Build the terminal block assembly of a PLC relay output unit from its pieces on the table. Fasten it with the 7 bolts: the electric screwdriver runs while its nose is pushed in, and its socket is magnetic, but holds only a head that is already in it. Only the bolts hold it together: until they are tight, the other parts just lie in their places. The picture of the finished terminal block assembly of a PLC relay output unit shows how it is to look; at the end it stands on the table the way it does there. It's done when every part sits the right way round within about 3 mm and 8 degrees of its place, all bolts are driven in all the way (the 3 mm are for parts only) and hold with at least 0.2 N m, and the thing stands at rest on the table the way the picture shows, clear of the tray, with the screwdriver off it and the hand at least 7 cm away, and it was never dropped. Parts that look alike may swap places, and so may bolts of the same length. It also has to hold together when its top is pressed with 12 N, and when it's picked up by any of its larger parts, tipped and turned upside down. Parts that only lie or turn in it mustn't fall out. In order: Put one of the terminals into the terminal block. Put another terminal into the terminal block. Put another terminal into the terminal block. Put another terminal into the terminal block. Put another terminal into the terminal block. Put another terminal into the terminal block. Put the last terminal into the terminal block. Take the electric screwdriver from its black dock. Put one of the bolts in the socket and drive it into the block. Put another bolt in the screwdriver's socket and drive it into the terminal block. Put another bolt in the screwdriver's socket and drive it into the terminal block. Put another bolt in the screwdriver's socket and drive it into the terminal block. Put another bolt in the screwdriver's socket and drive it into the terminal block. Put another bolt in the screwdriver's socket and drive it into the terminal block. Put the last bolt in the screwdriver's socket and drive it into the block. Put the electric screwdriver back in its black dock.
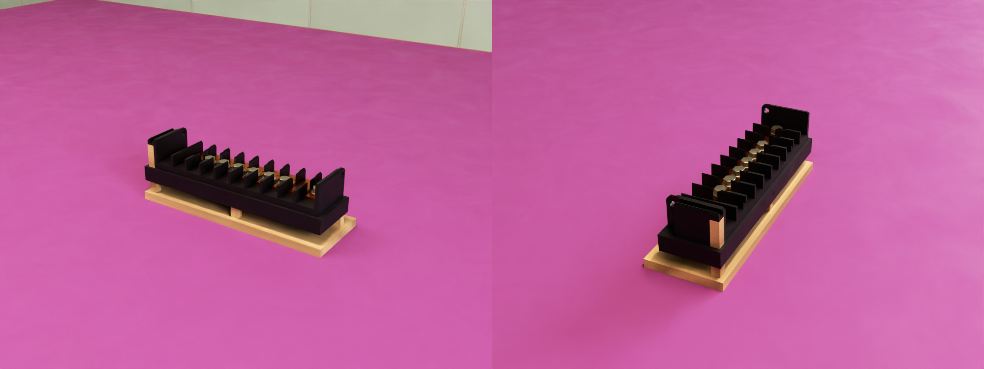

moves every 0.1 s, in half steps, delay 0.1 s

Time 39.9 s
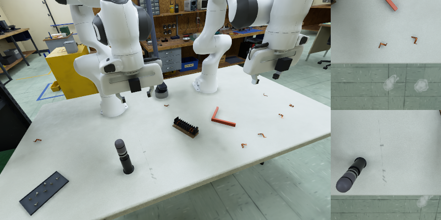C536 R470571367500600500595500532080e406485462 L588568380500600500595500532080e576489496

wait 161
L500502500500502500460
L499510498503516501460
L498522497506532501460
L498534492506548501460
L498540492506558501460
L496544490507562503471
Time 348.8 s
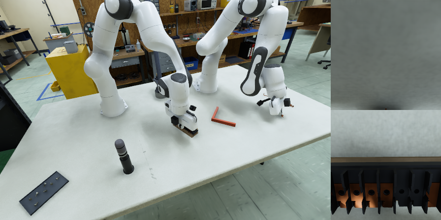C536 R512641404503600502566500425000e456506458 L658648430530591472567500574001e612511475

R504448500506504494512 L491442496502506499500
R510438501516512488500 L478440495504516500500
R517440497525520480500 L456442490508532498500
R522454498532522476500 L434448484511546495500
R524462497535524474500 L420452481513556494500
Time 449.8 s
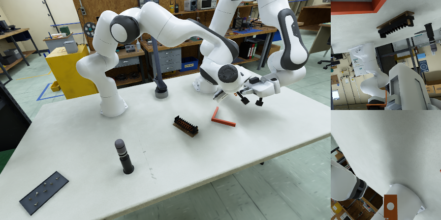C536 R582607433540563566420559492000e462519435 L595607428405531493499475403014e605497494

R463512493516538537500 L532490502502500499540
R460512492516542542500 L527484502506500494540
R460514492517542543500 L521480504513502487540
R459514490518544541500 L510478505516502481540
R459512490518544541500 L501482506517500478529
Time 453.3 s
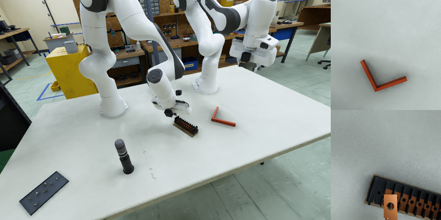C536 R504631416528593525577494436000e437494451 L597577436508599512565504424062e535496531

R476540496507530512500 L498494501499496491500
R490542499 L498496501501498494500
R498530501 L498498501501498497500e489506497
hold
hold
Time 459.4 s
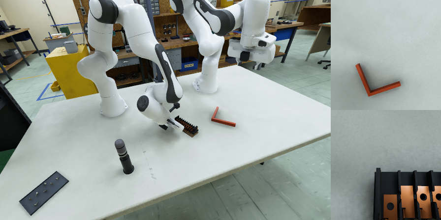C536 R503648417545580540567500426000e449504440 L597576437513598512567500426062e531498532

R500500500500500500508
hold
hold
R499498498498500501500
R493496493496500505500
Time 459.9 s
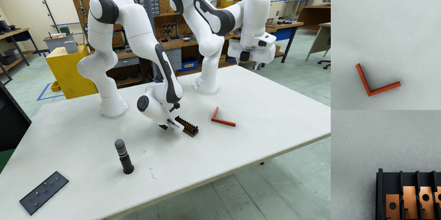C536 R503648417544580540567499426006e449504440 L597576437513598512567500426062e531498532

R488492488491500512500
R490492492480500524500
R498490497468500536500
R501488497462500542500e512492561
R502488496463500539500
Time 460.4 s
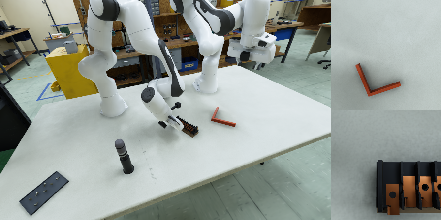C536 R501646415527593525567501426006e449502449 L597576437513598512567500426062e531498532

R503492498468498532500e514502562
R503492498474498523500
R502494499482500516500
R500496500487500510494
R500500500
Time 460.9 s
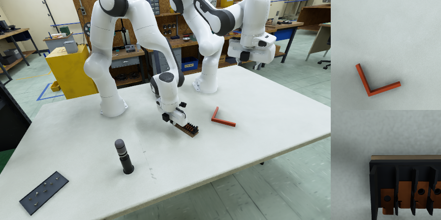C536 R501643415504600503567500426006e451502460 L597576437513598512567500426062e531498532

R500500500
hold
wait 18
R503500501
R510500505
R514502508500498500500
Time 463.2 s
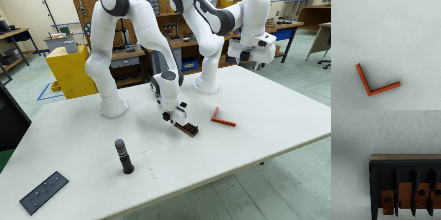C536 R502643415503600502567499426000e452502461 L597576437513598512567500426062e531498532

R508502509
R501500506
R503498505
R505500504
R505500504
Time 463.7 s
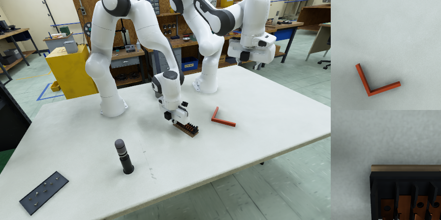C536 R503643417503600502568499426000e452502462 L597576437513598512567500426062e531498532

R504500502
hold
R499498498
R490492492
R486488490
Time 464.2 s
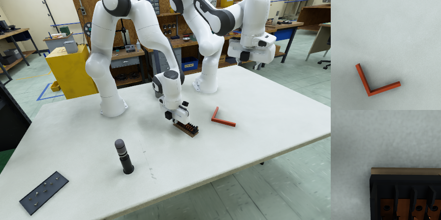C536 R504643417503600502568500426000e451502462 L597576437513598512567500426062e531498532

R490492492
hold
hold
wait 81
R500498500
R502476499
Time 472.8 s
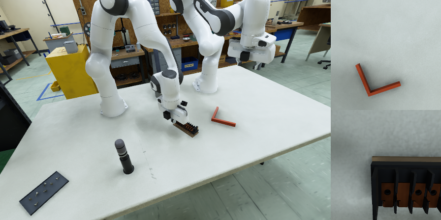C536 R502642415503600502568499426000e450501461 L597576437513598512567500426062e531498532

R504448495501498497540
R510438466501488494540
R513446433505476492540
R521458407508468490540
R527464399507466489540
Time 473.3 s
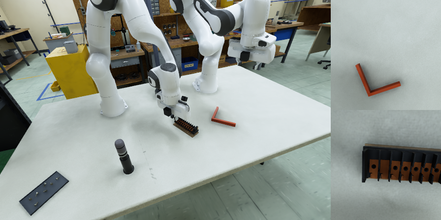C536 R504629406507600505576498435029e442496456 L597576437513598512567500426062e531498532

R526470397506464487500
R521472398507462484500
R518472395508460483500
R516472396507458481500e517524452
R511472397505456478500
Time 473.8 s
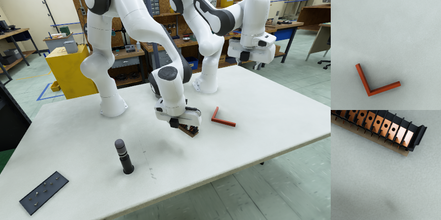C536 R510621378516598516594490467062e446501443 L597576437513598512567500426062e531498532

R504472396503452475500
R497472396504450472500
R495474400504446469500
R487478407502446466500
R478480415499448463500
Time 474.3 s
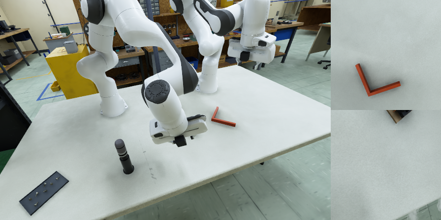C536 R510614349529590531592464518062e446509426 L597576437513598512567500426062e531498532

R473484422497450462500
R469486430496450460500
R464490438495450458500e479540440
R460490443494452457500
R455492450494454457500
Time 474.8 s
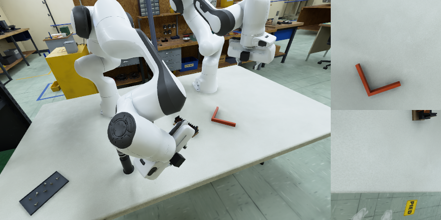C536 R502610332541580544559440554062e441519409 L597576437513598512567500426062e531498532

R450492453492456456500
R447496460491458454500
R443498465491460451500
R436502472488462451500
R432502481487464449500
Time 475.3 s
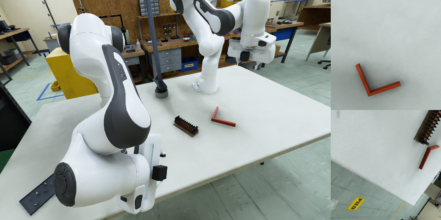C536 R488609321551564557504432574062e430529396 L597576437513598512567500426062e531498532

R425504492486466447500
R416508500485468446500
R408512510484472447500e453512482
R402518520484474447500
R400520531485476448500
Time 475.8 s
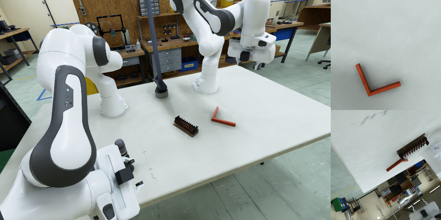C536 R463611322560544566447460575062e417533390 L597576437513598512567500426062e531498532

R399522539485480453500
R404520543485482457500
R409518542488484461500
R427516533490488469500
R446512524494492478500
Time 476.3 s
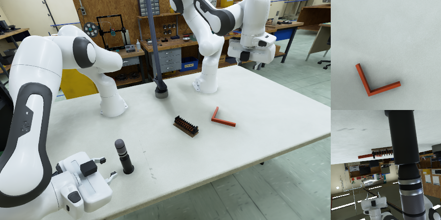C536 R441616331564529571427493568062e404533389 L597576437513598512567500426062e531498532

R473506514497494488500
R489502505
hold
R500500500
hold
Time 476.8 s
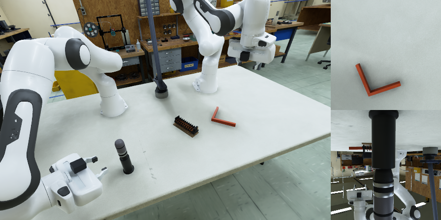C536 R435617334564526572425500566062e402534389 L597576437513598512567500426062e531498532

hold
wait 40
R505502504
R522508520
R537512534e525478510
R544512541
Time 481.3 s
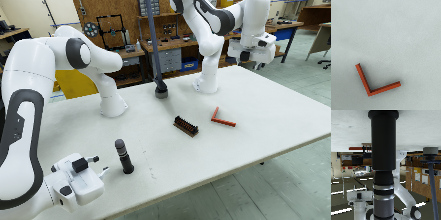C536 R438618337564526573425500566062e405531390 L597576437513598512567500426062e531498532

R539512540
R533512538
R530512533
R523508526
R518506522
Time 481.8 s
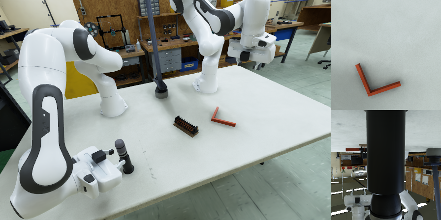C536 R448622347564526573425500566062e409526393 L597576437513598512567500426062e531498532

R515504517
R513504513
R507504507
hold
R500500500
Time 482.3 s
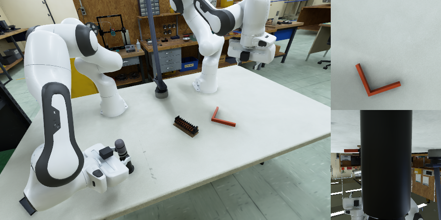C536 R451623350564526573425500566062e410524394 L597576437513598512567500426062e531498532

R500500500500500500460
R500500500500500500460
R500500500500500500460
R500500500500500500460
R500500500500500500460
R500500500500500500490
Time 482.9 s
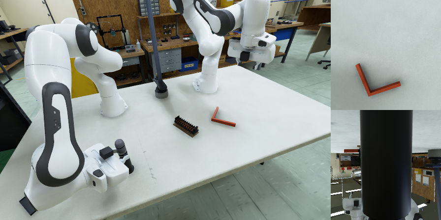C536 R451623350564526573425500566035e410524394 L597576437513598512567500426062e531498532

R500500500500500500490
R500500500500500500490
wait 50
R500492500 L493498497
R500478500 L486496492
R502458499 L475494487498498501500
R501438497 L467492485
R499428498 L458490481497498502500
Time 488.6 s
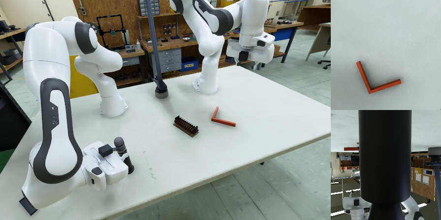C536 R451615350564526573425500566035e410520397 L592575434512599511568500426062e531498533

R499424498 L454492479497498502500
R501424502 L453492477498498504500e497502502
R503422501 L453490477498498504500
R520436513 L454488479498498504500
R547458534 L453490477498498504500
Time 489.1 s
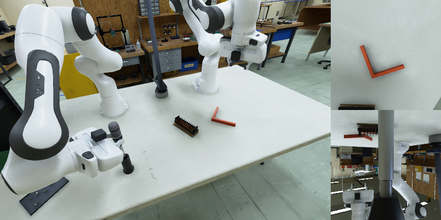C536 R451597350564526572425500566035e408510405 L581573429510599509569500428062e531498534

R572480552e528468537 L453490477497498502500
R581492556 L451490478495498503500
R585496558 L451490478496498505500e496502498
R585498558 L453492477498498504500
R587498561 L455490476498498504500
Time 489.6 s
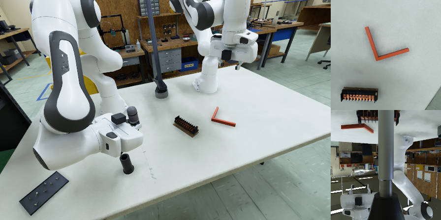C536 R471593364564526573425500566035e415503414 L568570423507600506571499429062e531498534

R586498560 L453490477498498504500
R586498560 L452490476497498502500
R585498558 L452490476495498503500e499500494
R586496560 L453490477496498505500
R586496560 L453490477498498504500
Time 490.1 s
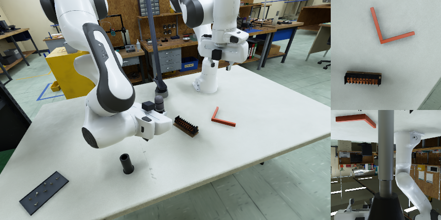C536 R495593380564526573425500566035e421499421 L555567417505600504572499431062e532497532

R586498560 L451490478498498504500
R583498559 L451488478497498502500e499500491
R584498561 L454488479497498502500
R586496560 L457490480498498504500
R585496558 L463492483498498504500
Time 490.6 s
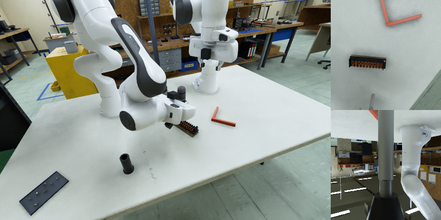C536 R520592398563526573425500566035e427499426 L541564410502600502574500433062e533496529

R581498556 L469494484497498502500
R569498547 L474496488e496502493
R550498535 L482496490499500503500
R529498517 L490498495499500503500
hold
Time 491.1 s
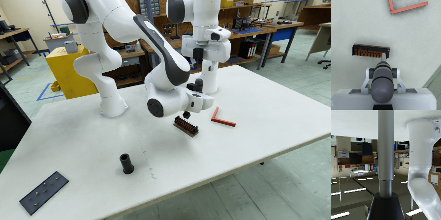C536 R536592409564526573425500566035e432500428 L535563407500600500575500434062e533496526

hold
hold
hold
hold
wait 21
L498510501
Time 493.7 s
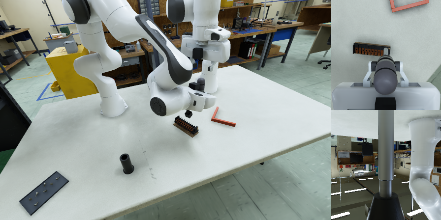C536 R536592409564526573425500566035e433500428 L535563407500600500575500434062e533496527

L498528501
L499542503
L501548502
L500548500e495502491
L502548499
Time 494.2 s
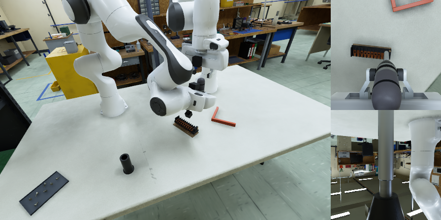C536 R536592409564526573425500566035e432500428 L535575408500600500575500434062e533496525

L500540500
L501532502
L498524501
L500520500
L500514500
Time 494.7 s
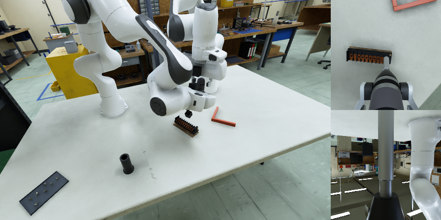C536 R536592409564526573425500566035e432500428 L535582408500600500575500434062e534495522

L500508500
hold
hold
L500500500500500500460
L500500500500500500460
L500500500500500500460
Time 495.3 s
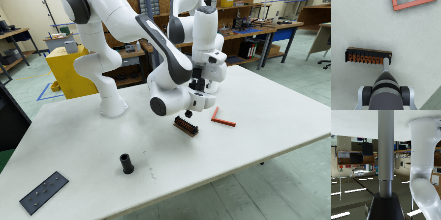C536 R536592409564526573425500566035e432500428 L535583408500600500575500434056e534495522

L500500500500500500460
L500500500500500500465
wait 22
R500500500500500500521
hold
hold
